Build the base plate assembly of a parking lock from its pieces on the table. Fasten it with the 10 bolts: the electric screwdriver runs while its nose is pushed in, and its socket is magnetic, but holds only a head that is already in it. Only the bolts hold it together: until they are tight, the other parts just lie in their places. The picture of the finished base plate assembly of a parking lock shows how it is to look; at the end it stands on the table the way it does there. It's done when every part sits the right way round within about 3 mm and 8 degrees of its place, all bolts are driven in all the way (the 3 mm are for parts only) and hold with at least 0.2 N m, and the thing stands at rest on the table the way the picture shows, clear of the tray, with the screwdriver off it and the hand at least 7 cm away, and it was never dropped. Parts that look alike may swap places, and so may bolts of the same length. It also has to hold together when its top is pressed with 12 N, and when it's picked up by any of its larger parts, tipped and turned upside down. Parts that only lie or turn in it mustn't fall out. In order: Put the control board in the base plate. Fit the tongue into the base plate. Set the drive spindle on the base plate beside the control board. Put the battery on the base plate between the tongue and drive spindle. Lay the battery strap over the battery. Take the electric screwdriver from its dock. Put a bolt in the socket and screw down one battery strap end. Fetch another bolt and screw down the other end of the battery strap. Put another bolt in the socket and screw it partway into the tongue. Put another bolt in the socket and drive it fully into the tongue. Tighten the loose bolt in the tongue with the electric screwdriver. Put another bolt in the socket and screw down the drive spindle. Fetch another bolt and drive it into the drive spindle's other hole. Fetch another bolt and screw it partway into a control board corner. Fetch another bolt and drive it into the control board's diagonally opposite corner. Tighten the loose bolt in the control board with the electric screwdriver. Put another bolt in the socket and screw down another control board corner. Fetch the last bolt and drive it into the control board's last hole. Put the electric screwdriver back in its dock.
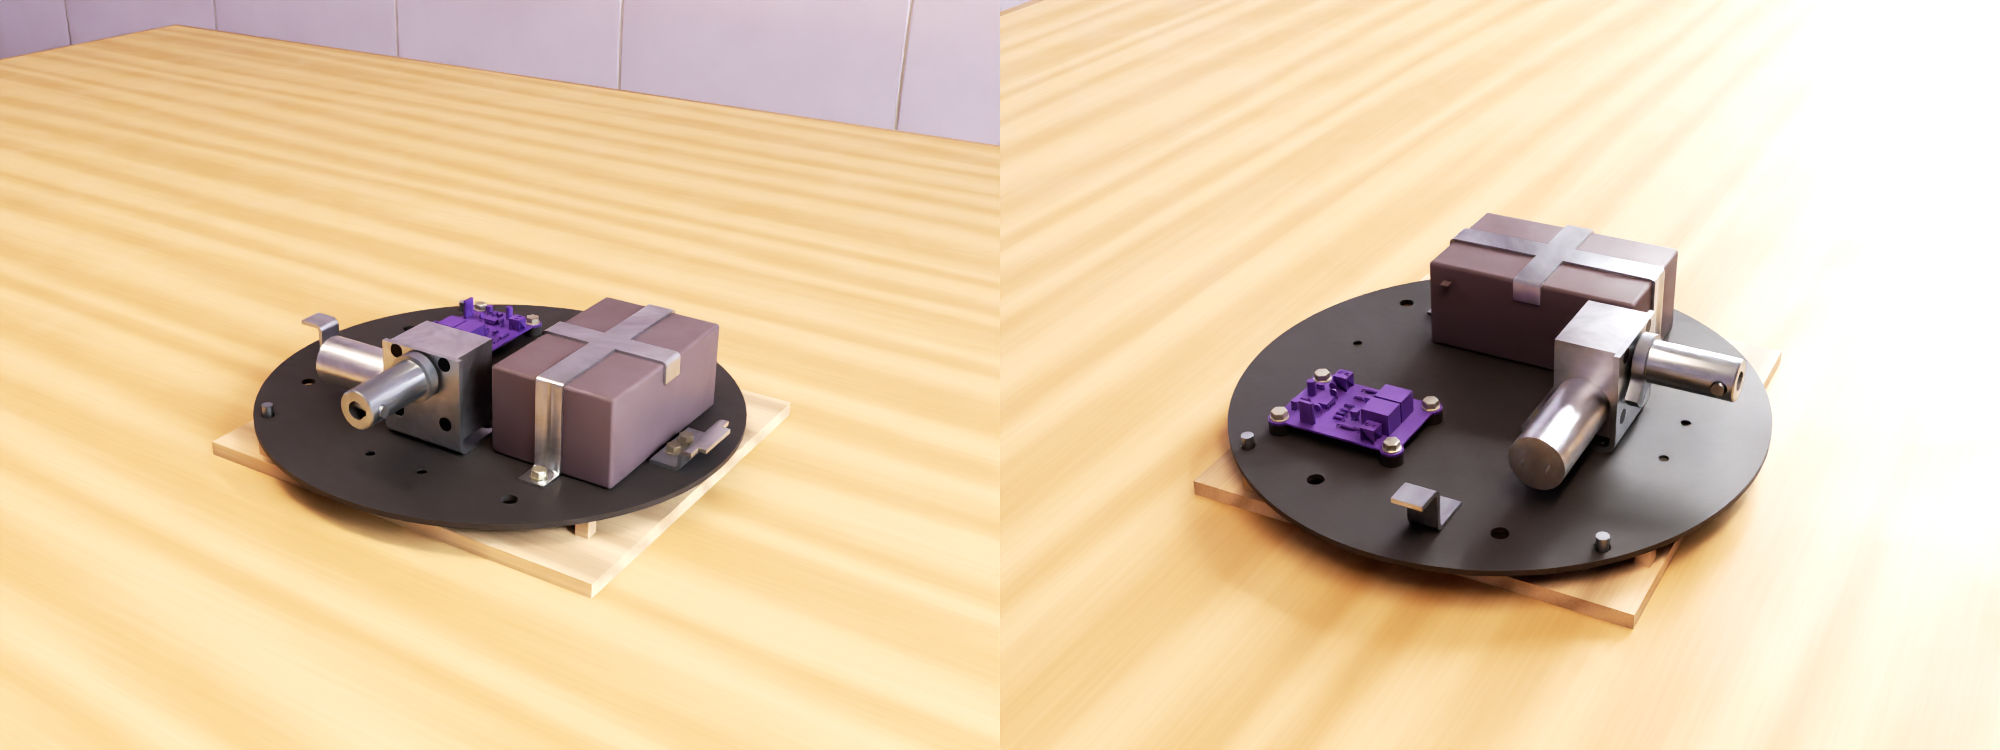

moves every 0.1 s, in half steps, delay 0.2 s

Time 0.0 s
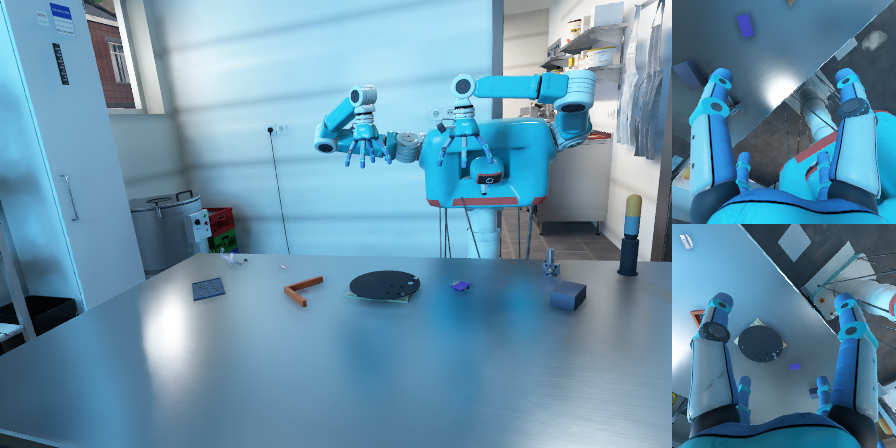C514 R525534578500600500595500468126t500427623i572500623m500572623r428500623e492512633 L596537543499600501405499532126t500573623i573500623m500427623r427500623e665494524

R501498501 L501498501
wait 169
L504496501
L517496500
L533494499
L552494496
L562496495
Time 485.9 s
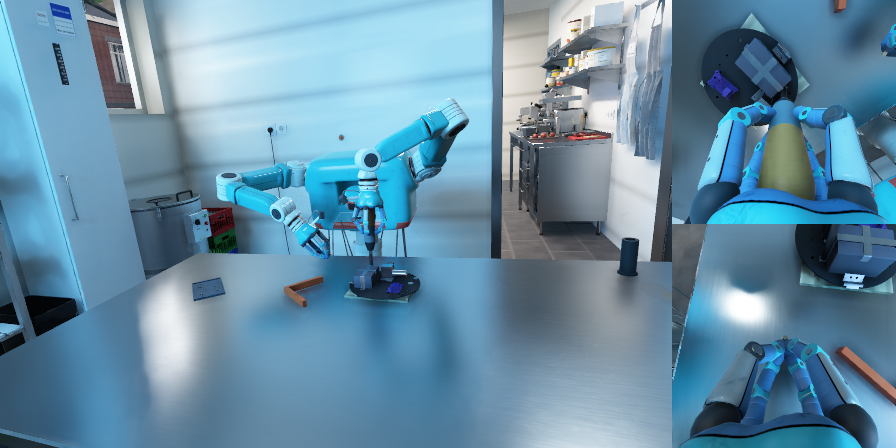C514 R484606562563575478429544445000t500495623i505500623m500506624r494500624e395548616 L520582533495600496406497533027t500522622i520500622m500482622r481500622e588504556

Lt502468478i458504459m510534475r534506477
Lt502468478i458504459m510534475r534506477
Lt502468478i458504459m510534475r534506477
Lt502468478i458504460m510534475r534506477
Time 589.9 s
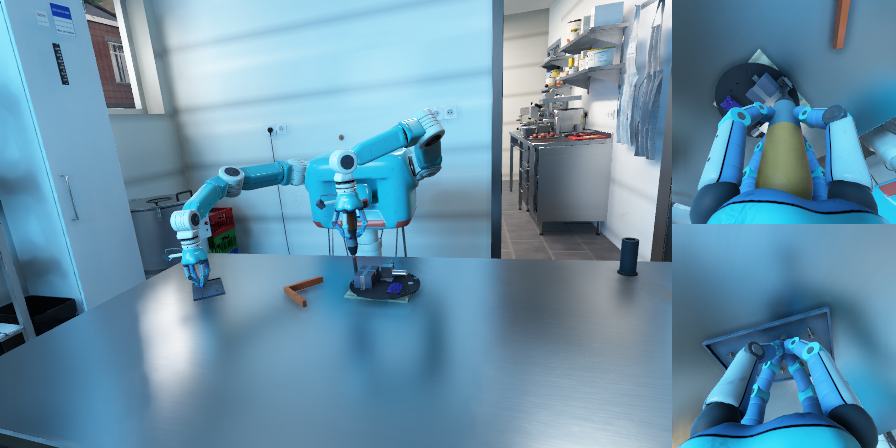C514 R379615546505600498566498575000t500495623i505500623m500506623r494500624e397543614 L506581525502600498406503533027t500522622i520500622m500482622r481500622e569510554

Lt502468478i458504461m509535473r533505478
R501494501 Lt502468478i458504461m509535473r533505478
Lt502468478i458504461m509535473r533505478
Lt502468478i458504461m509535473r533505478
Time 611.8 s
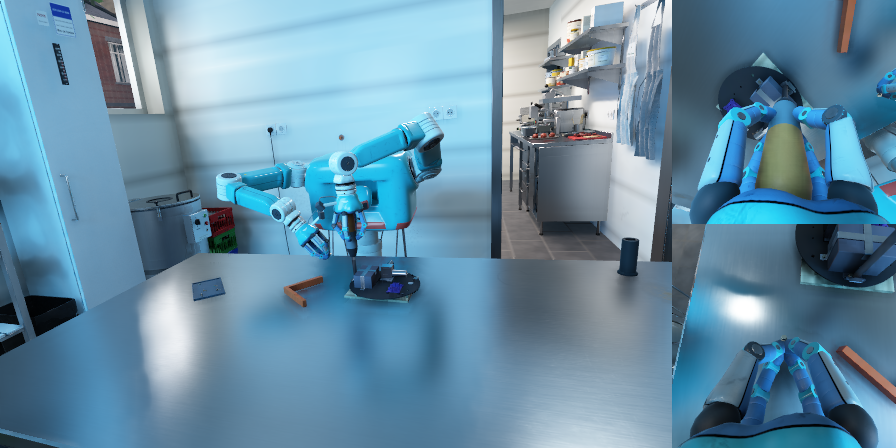C514 R484607562562575478428544446000t500495623i505500623m500506623r494500624e395548616 L506582522502600498406502533027t500522622i520500622m500481622r481500622e568513554

Lt501469479i458502461m508538469r536503473
Lt501469479i458502461m508538469r536503473
Lt501469479i458502461m508538469r536503473
Lt501469479i458502461m508538469r536503473
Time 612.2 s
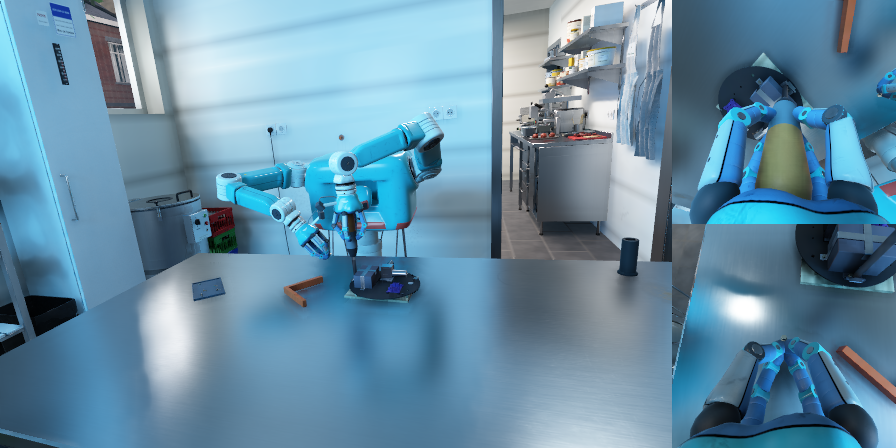C514 R484607562562575478428544446000t500495623i505500623m500506623r494500624e395548616 L506582522502600498406502533027t500522622i520500622m500481622r481500622e568513554

Lt501469479i458502461m508538469r536503473
L501494501t501469479i458502461m508538469r536503473
L501480501t501469479i458502461m508538469r536503473
L499464501t501469479i458502460m508538469r536503473
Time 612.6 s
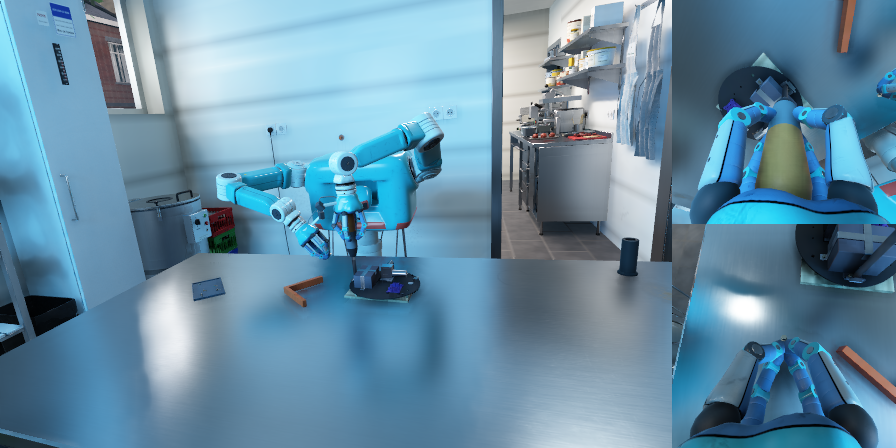C514 R483607562562575478428544446000t500495623i505500623m500506623r494500624e395548616 L506581522502600499406503533027t500522622i520500622m500481622r481500623e568513554

L494442503t501469479i457502460m508538469r536503473
L498438516501500507500t501469479i458502461m508538469r536503473
L507446530505500517500t501469479i458502461m508538469r536503473
L518466547511500531500t501469479i458502461m508538469r536503473
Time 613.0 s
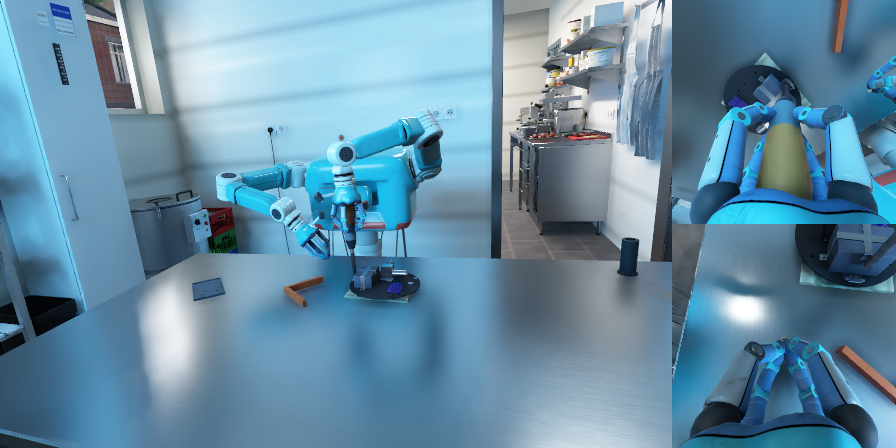C514 R483607562562575478428544446000t500495623i505500623m500506623r494500624e395548616 L505571524498600500406499533027t500522622i520500622m500481622r481500623e569509555

L528488565515500544500t501469479i458502461m508538469r536503473e617490497
L535502575518500550500t501469480i458502461m508538469r536503473
L536508580518500553500t501469479i457502460m508538469r536503473
L532510575516500548500t501469479i457502460m508538469r536503473
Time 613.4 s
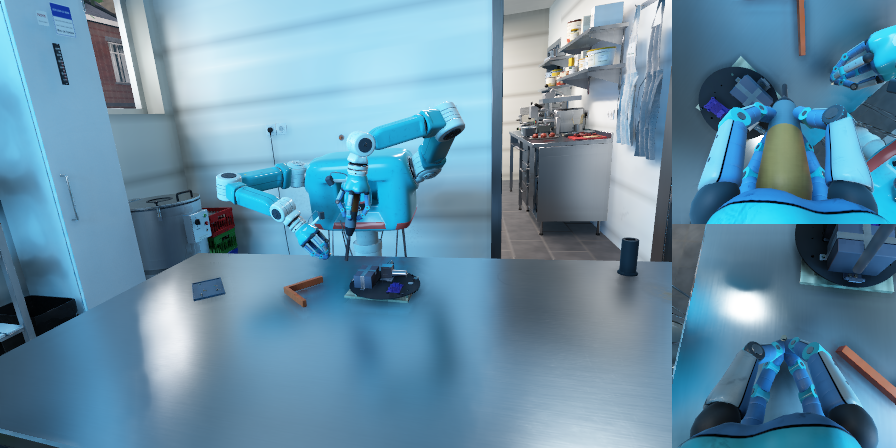C514 R484607562562575478428544446000t500495623i505500623m500506623r494500624e395548616 L509569536471595509410470531027t500522622i520500622m500481622r481500623e592507555

L526510567517500543500t501469479i457502461m508538469r536503473
L512510550512500530500t501469479i458502461m508538469r536502473
L498514530507500516500t501469479i458502461m508538469r536502473
L493512515503500506500t501468478i457502460m508538468r536502472
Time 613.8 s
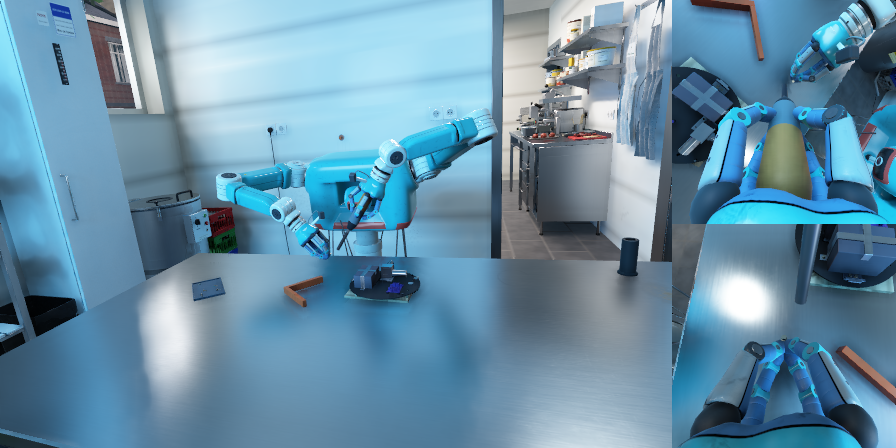C514 R484607562562575478428544446000t500495623i505500623m500506623r494500624e395548616 L514572550443580518424441526027t500522622i520500622m500481622r481500623e613515557

Lt501468479i457502460m508538469r536502473
Lt501469479i457502461m508538469r536502473
L501496501t501469479i458502460m508538468r536502472
Lt501469479i457502460m508538468r536502472
Lt501469479i457502461m508538469r536502473
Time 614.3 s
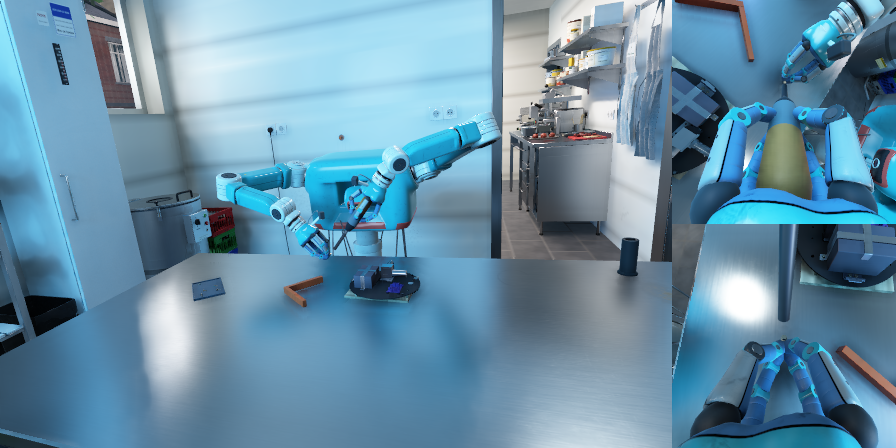C514 R483607562562575478428544446000t500495623i505500623m500506623r494500624e395548616 L512574552441579519425438525027t500522622i520500622m500481622r481500623e613516556

Lt501469479i458502461m508538469r536502473
Lt501469479i458502461m508538469r536502473
Lt501469479i457502460m508538468r536502472
Lt501469479i457502460m508538468r536502472
Lt501469479i457502460m508538468r536502472
Lt501469479i458502461m508538468r536502472
Lt501469479i458502461m508538468r536502472
Lt501469479i457502460m508538468r536502472
Lt501469479i457502460m508538468r536502472
Lt501469479i457502460m508538468r536502472
Lt501469479i458502461m508538468r537502472
Lt501469479i458501461m508538468r537502472
Lt501469479i458501461m508538468r537502472
Lt501469479i457501460m508539468r537502472
Lt501469479i457501460m508539468r537502472
Lt501469479i458501461m508539468r537502472
Lt501469479i458501461m508539468r537502472
Lt501469479i458501461m507539468r537502472
Lt501469479i457501460m507539467r537502472
Lt501469479i457501460m507539467r537502472
Lt501469480i458501461m507539468r537502472
Lt501469479i458501461m507539468r537502472
Lt501469480i458501461m507539468r537502472
Lt501469479i457501460m507539467r537502471
Lt501469479i457501460m507539467r537502471
Lt501469480i458501461m507539468r537502472
L499496501t501469479i458501461m507539467r537502471
L490500501t501469479i458501460m507539467r537502471
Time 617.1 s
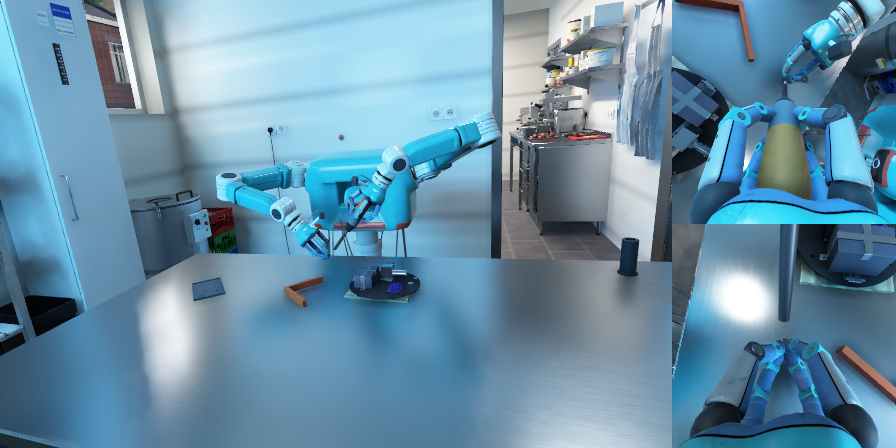C514 R483607562562575478428544446000t500495623i505500623m500506623r494500624e395548616 L513574552442579519425438525027t500522622i520500622m500481622r481500623e613516556

L486504503t501469479i457501460m507539467r537502471
L487506504t501469480i458501461m507539467r537502472
L490506504500500500500t501469479i458501461m507539467r537501471e484496496
L493504504t501469480i458501461m507539467r537501472
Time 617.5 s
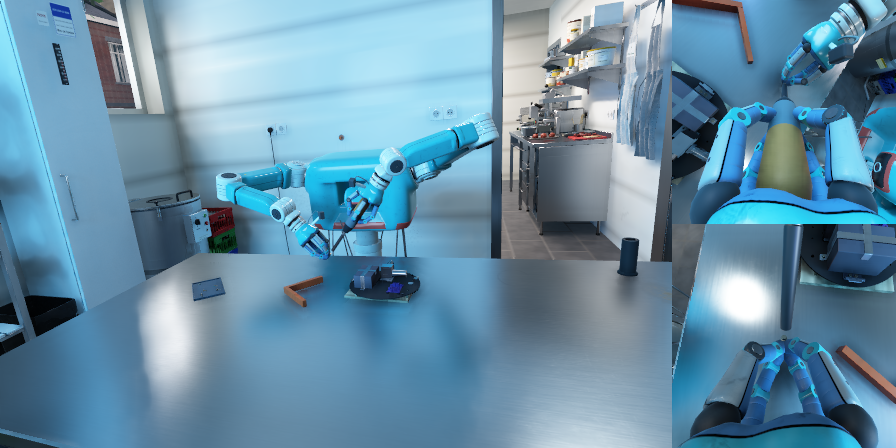C514 R483607562562575478428544446000t500495623i505500623m500506623r494500624e395548616 L510575552442579519425438525027t500522622i520500622m500481622r481500623e610516555

L496502504t501469479i457501460m507539467r537501471
L497502503t501469480i457501461m507539467r537501472
R501496501 L497500503501498499500t501469480i458501461m507539467r537501472
L497498503506494497500t501469480i458501461m507539467r537501472
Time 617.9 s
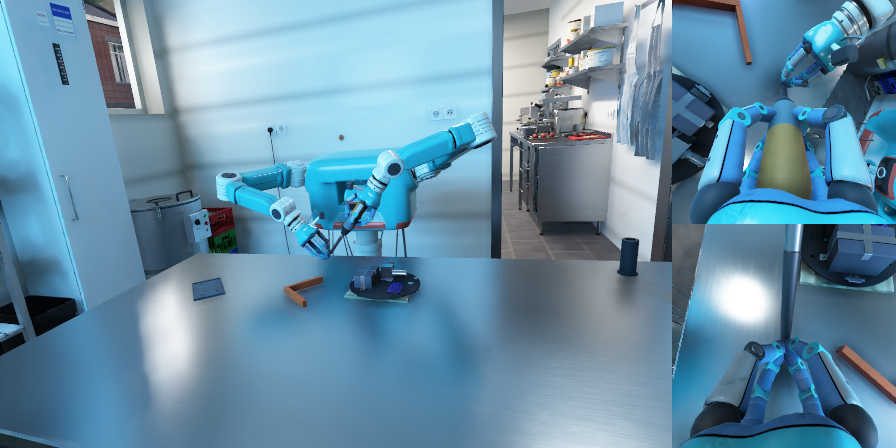C514 R483607562562575478428544446000t500495623i505500623m500506623r494500624e395548616 L508577552442579520425439525027t500522622i520500622m500481622r481500623e609516554

L499496504511484497500t501469480i457501461m507539467r537501472
L500496503523466492500t501469480i458501461m507539467r537501471
L500496503531454489500t501469480i458501461m507539467r537501471
L500498503535450488500t501469480i458501461m507539467r537501471
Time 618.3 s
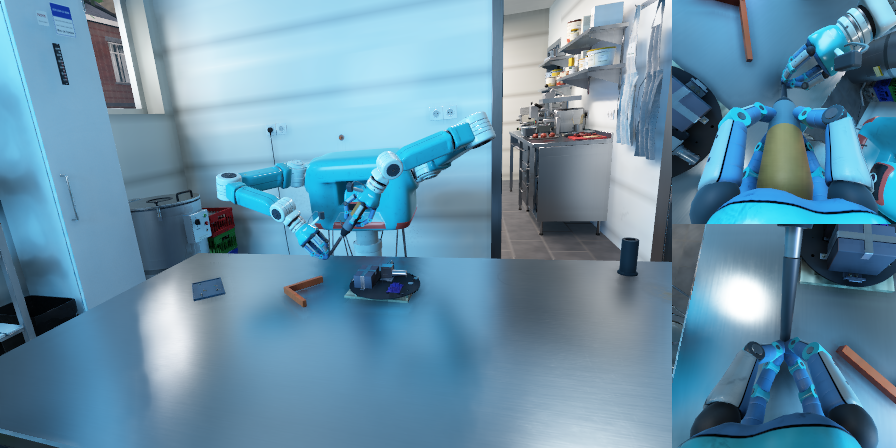C514 R484607562562575478428544446000t500495623i505500623m500506623r494500624e395548616 L508577553442579519420441503027t500522622i520500622m500481622r481500623e608514555

L501496504537450489500t501469480i458501461m507539467r537501471
L500496503535450488500t501469479i458501461m507539466r537501471e487476510
L500496503537448486500t501469480i458501462m507539467r537501471
L500494503538446488500t501469479i458501461m507539466r537501471
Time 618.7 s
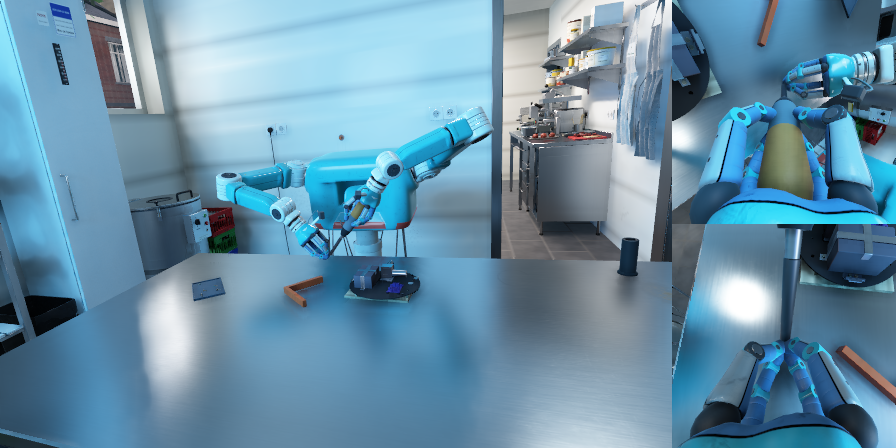C514 R484607562562575478428544446000t500495623i505500623m500506623r494500624e395548616 L508577553442579519423454457027t500522622i520500622m500482622r481500623e606510556

L500496503538446488500t501469479i458501461m507539466r537501471
L500496503540444486500t501469480i458501461m507539467r537501471
L500496503531456489500t501469480i458501462m507539467r537501471
L501496501500500500500t501469480i458501462m507539467r537501471
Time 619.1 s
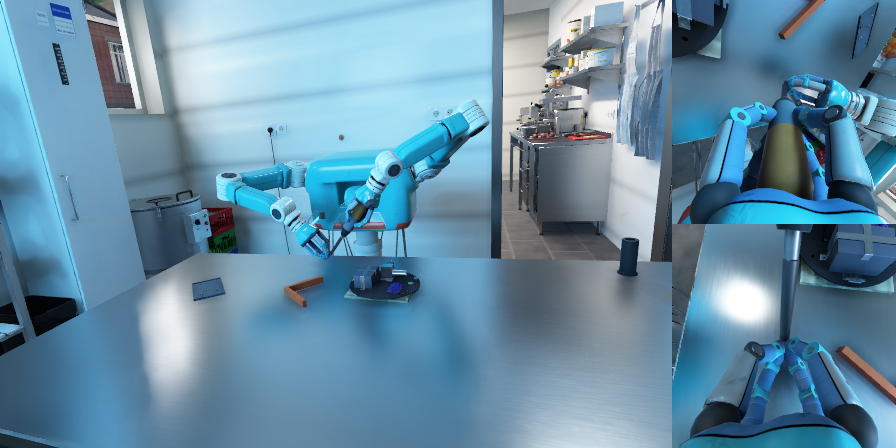C514 R484607562562575478428544446000t500495623i505500623m500506623r494500624e395548616 L508577553442580519442477422027t500522622i520500622m500482622r481500623e603505558

L501496501473538510500t501469480i458501461m507539467r537501471
L503496500462552512500t501469480i457501461m507539467r537501471
L501496501460556514500t501469480i458501462m507539467r537501471
L501496501459556515500t501469480i458501461m507539466r537501471e510520493
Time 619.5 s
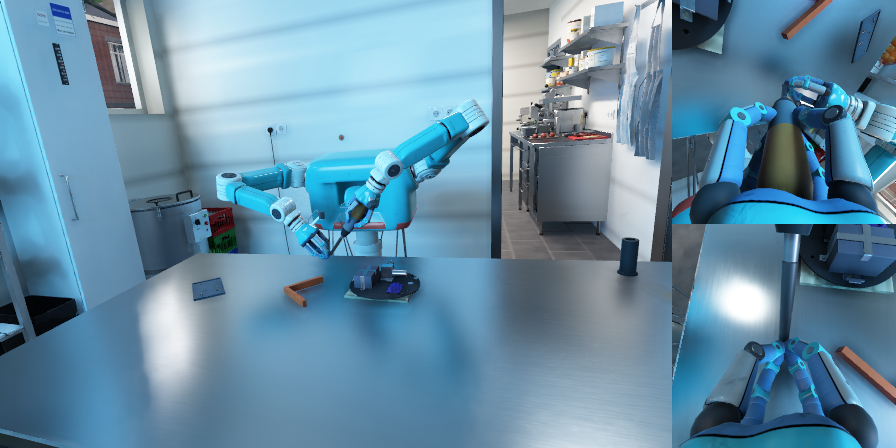C514 R484606562562575478428544446000t500495623i505500623m500506623r494500624e395548616 L508578553443580519431466436027t500522622i520500622m500481622r481500623e604507557

L503496500460554514500t501469480i458501461m507539466r537501471
L501494501460554514500t501469480i457501461m507539467r537501471
L501494501462556515500t501469480i457501461m507539467r537501471
R499496501 L501496501462556515500t501469480i457501461m507539467r537501471
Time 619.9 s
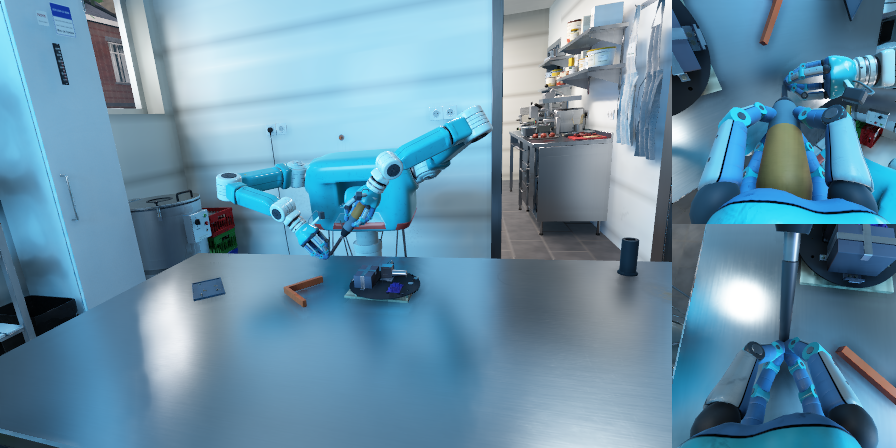C514 R484606562562575478428544446000t500495623i505500623m500506623r494500624e395548616 L508578553442579519419443489027t500522622i520500622m500481622r481500623e607512556

R497496503 L500496500460554514500t501469480i458501461m507539466r537501471
R496498501 L501496501460554514500t501470480i458501461m507539466r537501471e503514494
R494500503 L501496501460554514500t501470480i457501460m507539466r537501471
R494504503 L501494501460554514500t501470480i457501461m507539466r537501471
